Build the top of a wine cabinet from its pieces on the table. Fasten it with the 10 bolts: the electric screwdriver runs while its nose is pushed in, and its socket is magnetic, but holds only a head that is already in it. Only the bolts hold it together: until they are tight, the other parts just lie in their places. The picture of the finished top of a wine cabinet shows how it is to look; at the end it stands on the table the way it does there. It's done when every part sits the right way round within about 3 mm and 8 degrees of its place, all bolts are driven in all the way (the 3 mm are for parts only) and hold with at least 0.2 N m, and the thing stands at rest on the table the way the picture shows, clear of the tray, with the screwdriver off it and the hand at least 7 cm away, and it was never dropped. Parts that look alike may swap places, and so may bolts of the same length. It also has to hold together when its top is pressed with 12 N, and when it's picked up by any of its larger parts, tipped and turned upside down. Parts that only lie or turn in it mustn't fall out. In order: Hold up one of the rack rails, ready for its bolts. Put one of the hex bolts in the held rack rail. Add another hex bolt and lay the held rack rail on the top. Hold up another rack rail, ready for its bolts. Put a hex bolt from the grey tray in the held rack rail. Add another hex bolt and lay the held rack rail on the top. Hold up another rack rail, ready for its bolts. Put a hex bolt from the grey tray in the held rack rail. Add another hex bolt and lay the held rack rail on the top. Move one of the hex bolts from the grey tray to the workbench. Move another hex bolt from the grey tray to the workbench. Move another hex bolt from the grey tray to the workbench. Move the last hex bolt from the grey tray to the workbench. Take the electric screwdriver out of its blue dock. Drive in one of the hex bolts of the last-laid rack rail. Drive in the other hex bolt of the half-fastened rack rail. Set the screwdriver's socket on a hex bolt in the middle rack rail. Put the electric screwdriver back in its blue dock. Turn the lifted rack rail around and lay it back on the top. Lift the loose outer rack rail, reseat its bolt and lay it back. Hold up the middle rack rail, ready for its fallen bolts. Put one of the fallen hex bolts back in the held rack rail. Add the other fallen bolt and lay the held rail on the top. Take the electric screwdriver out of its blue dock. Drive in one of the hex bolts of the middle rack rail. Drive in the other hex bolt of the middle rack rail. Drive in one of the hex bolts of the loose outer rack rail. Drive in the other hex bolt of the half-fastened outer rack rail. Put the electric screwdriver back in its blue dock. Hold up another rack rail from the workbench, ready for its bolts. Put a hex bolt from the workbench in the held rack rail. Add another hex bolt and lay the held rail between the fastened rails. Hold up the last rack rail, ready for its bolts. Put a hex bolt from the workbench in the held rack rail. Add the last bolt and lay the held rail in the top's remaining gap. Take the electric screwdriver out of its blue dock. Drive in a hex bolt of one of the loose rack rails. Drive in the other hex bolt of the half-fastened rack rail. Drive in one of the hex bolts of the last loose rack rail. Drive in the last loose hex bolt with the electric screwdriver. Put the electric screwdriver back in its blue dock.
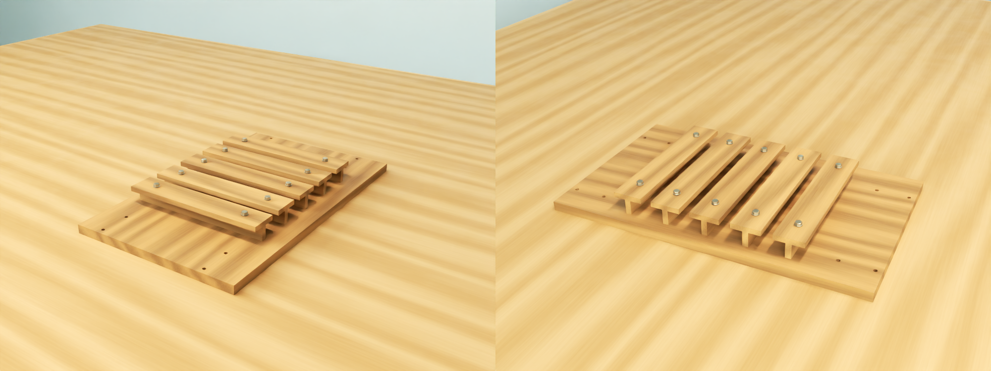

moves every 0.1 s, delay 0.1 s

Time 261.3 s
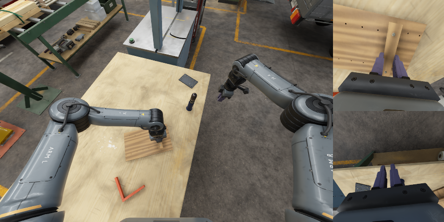C564 R591665352501600502477502403014e599571281 L488689289499600500597501523028e423585287 E500564

L500502500
hold
L500501500
hold
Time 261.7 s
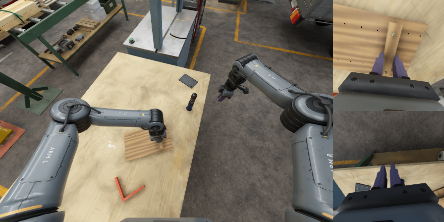C564 R591665352501600502477502403014e599571281 L488689289499600500597501523028e423586287 E500564

hold
hold
hold
hold
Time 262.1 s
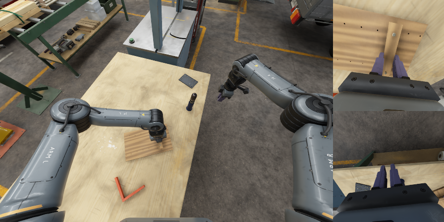C564 R591665352501600502477502403014e599571281 L488689289499600500597501523028e423586287 E500564

hold
hold
hold
hold
hold
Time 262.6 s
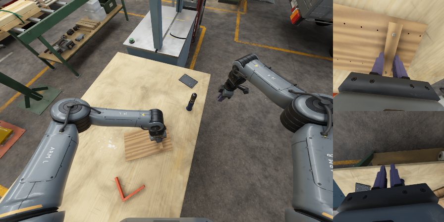C564 R591665352501600502477502403014e599571281 L488689289499600500597501523028e423586287 E500564

hold
hold
L501500501
L502500501
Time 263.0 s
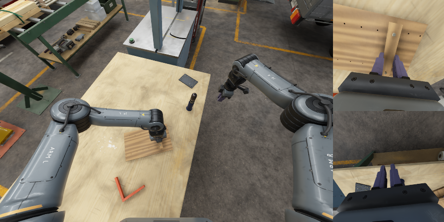C564 R591665352501600502477502403014e599571281 L488689290499600500597501523028e424586287 E500564

L501500499
L499500498
L498500499
L497500501
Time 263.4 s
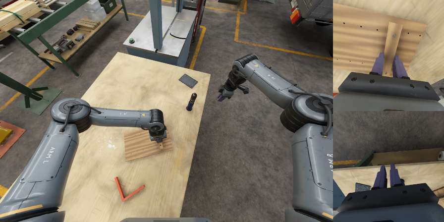C564 R591665352501600502477502403014e599571281 L488689289499600500597501523028e423586287 E500564

L499500502
L501500502
L502500500
L502500498
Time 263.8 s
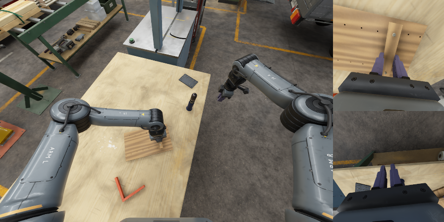C564 R591665352501600502477502403014e599571281 L488689290499600500597501523028e423586287 E500564

L500500498
L498500499
L498500501
hold
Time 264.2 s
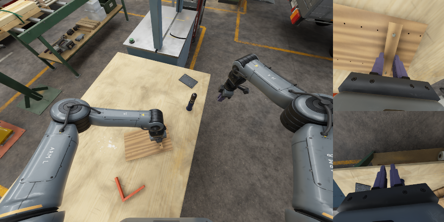C564 R591665352501600502477502403014e599571281 L487689289499600500597501523028e423586287 E500564

L501500501
L502500500
hold
L500500499
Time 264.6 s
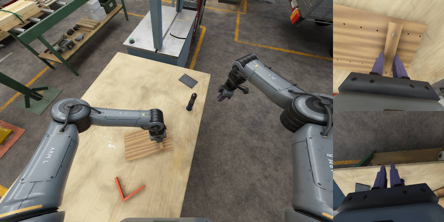C564 R591665352501600502477502403014e599571281 L488689290499600500597501523028e424586287 E500564

L499500499
L499501500
hold
L500501500
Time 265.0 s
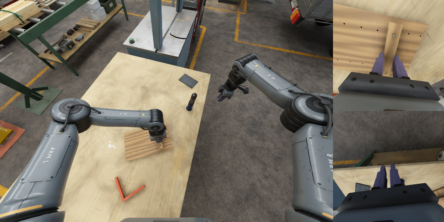C564 R591665352501600502477502403014e599571281 L488690289499600500597501523028e423586287 E500564

L500501500
hold
hold
hold
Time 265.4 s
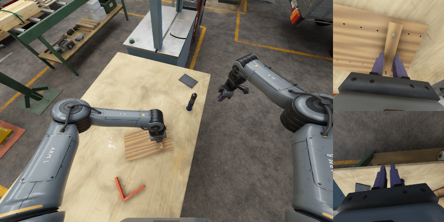C564 R591665352501600502477502403014e599571281 L488690290499600500597501523028e423586287 E500564

hold
hold
hold
hold
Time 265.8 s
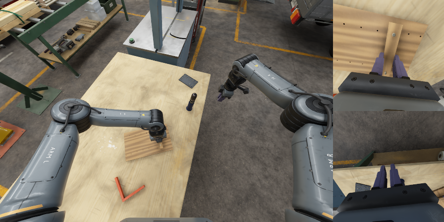C564 R591665352501600502477502403014e599571281 L488690290499600500597501523028e423586287 E500564

hold
hold
hold
hold
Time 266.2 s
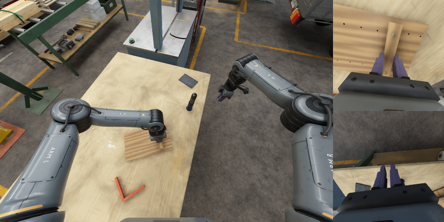C564 R591665352501600502477502403014e599571281 L488690290499600500597501523028e423586287 E500564

hold
hold
hold
hold
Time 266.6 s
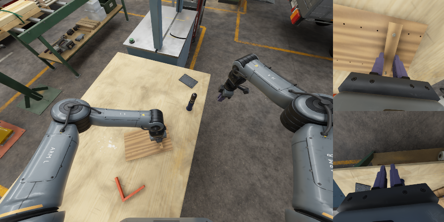C564 R591665352501600502477502403014e599571281 L488690290499600500597501523028e423586287 E500564

hold
hold
hold
hold
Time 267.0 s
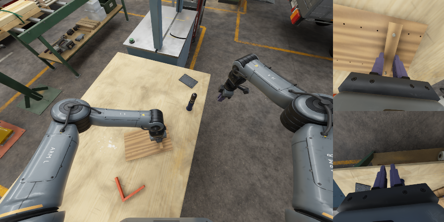C564 R591665352501600502477502403014e599571281 L488690290499600500597501523028e423586287 E500564

hold
hold
hold
hold
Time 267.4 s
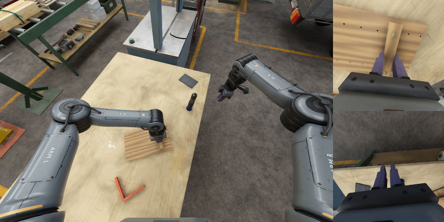C564 R591665352501600502477502403014e599571281 L488690290499600500597501523028e423586287 E500564

hold
hold
hold
hold
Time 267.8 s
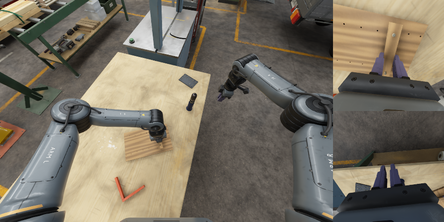C564 R591665352501600502477502403014e599571281 L488690290499600500597501523028e423586287 E500564

hold
hold
hold
hold
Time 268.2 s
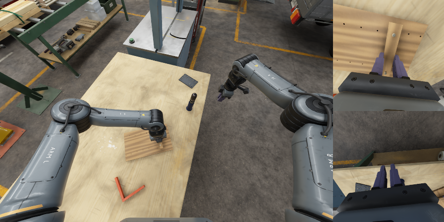C564 R591665352501600502477502403014e599571281 L488690290499600500597501523028e423586287 E500564

hold
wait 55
L500501500500500500515
L500501500500500500510
hold
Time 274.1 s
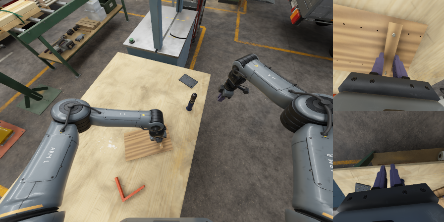C564 R591665352501600502477502403014e599571281 L488690290499600501597501523030e423586287 E500564

hold
R500500499
R498500494 L500499500
R495500488 L500498500
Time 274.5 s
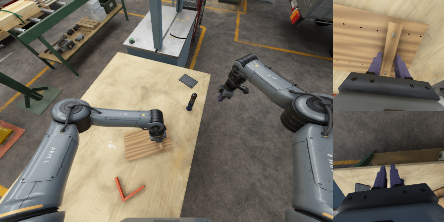C564 R590665351501600502477502403014e601571280 L488690290499600500597501523038e423586287 E500564

R492500478 L500497500
R489499469e528490483 L500496500
R486500462 L500494499
R484501458e527493480 L500492500
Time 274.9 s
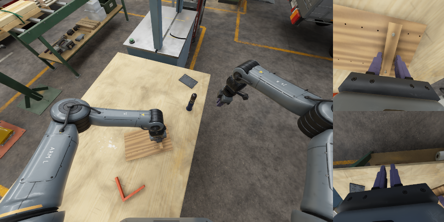C564 R586665338502600503477503403014e612569273 L488689289499600500597501523038e423585287 E500564

R483501455 L500488500
R483499458 L500484500
R485500460 L500484500
R487500465 L500486500
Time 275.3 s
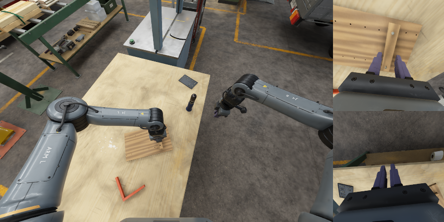C564 R575666315502600503478503402014e619569261 L485683285499600501597501523038e419582282 E500564

R490500474 L500490500
R494500484 L500494500
R497500493
R499501498
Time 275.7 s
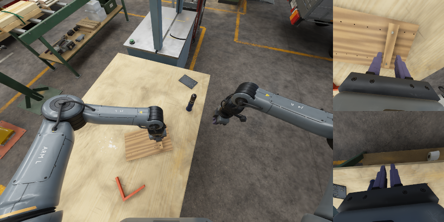C564 R573666307502600503478503403014e622570258 L485680285499600500597501523038e419581282 E500564

hold
hold
L500500500 B499501501
B496504506
B490509513
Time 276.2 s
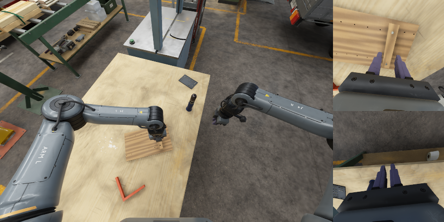C564 R572666307502600502478503402014e620570259 L484680284499600500597501524038e418581281 E500564

B483514522
B477519530
B471524537
B466529544
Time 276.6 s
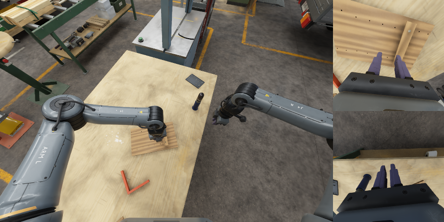C563 R570664313501600502481503402014e618568266 L483679287499600500596501527038e414579280 E500564

B461532551
B457535556
B453538560
R500500499 B450540564
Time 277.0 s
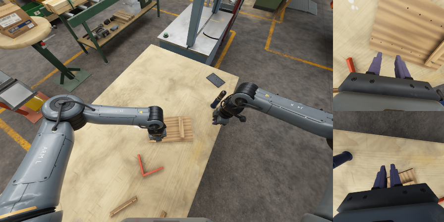C564 R566666309501600502483502402014e614570262 L480680282499600500596501528038e410581271 E500564

B447541567
B446542568
B446543569
B446543569
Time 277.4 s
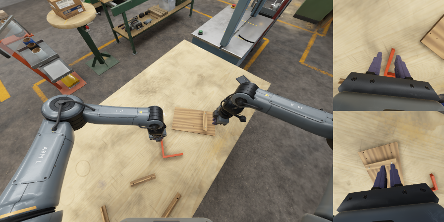C564 R564670310501600502483502401014e611573264 L477684283499600500596501528038e407584272 E500564

B447542567
B450540564
B453538561
B456535557
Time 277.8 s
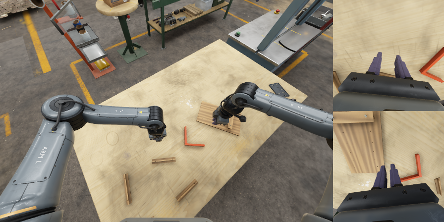C564 R565665309501600502482502402014e612568263 L478679283499600500596501528038e409579273 E500564

B460532551
B465528545
B471525539
B477520531
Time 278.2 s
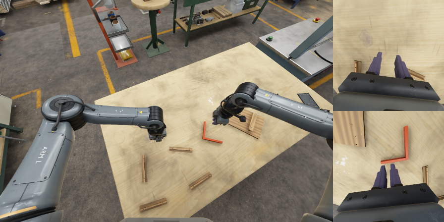C564 R570665311501600502481502402014e618569264 L482680286499600500597501526038e415580280 E500564

B483515523
B489510515
B495505507
hold
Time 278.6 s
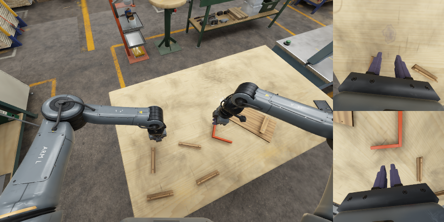C564 R575666311501600502477502403014e624569262 L487680289499600500597501523038e422580287 E500564

hold
hold
hold
hold
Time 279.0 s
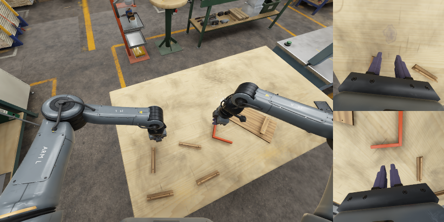C564 R575663311501600502478503403014e623567262 L487678289499600500597501523038e421578287 E500564

hold
hold
hold
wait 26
R499500499500500500520 L500500500500500499508
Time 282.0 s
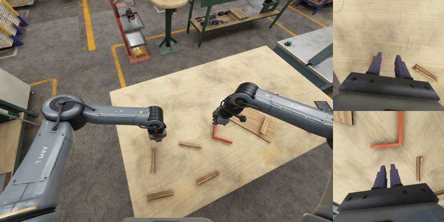C564 R575663311501600502478503403014e623567263 L487678289499600500597501523038e421578287 E500564

R495502497 L499499501501501497500
R489504493 L498498501501502494500
R481508487500499500500 L497496502502504488500
R473511482 L496495504503506483500
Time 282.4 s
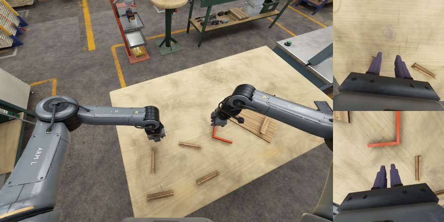C564 R570665308502600502479503402029e622568264 L486677290510600502598490520046e412578285 E500564

R466513478500499500500 L494494504503507480500
R463514476500498500500 L494492504503508477500
R463514475500498500500 L494491504504508476500
R463515474e479510516 L494490505504508476500
